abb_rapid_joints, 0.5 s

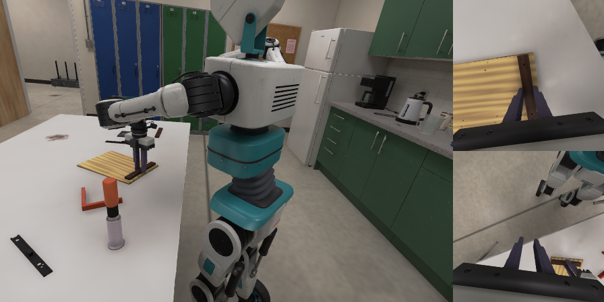R joints 127 43 -126 117 -70 71 -131, 400 -198 253, 1 0 -100, -22 98 0, 27. L joints 70 17 -93 66 75 -75 157, 530 105 23, 0 1 -100, -96 -27 0, 26. Torso joints 405. Base. Camera -340 669 578, 52 -75 -40, -79 -60 11
T_ROB_R: MoveAbsJ [127.0,43.2,-126.4,116.8,-69.9,70.8,-130.9], vmax, fine, tool0;
T_ROB_R: g_MoveTo 27.5;
T_ROB_L: MoveAbsJ [70.0,17.2,-92.7,66.1,74.8,-75.1,156.7], vmax, fine, tool0;
T_ROB_L: g_MoveTo 26.0;
Set_torso [404.9];
Set_base [0.0,0.0,0.0];

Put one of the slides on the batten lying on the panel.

T_ROB_L: MoveAbsJ [70.2,17.3,-92.5,66.3,74.9,-75.4,156.7], vmax, fine, tool0;
T_ROB_L: g_MoveTo 41.0;
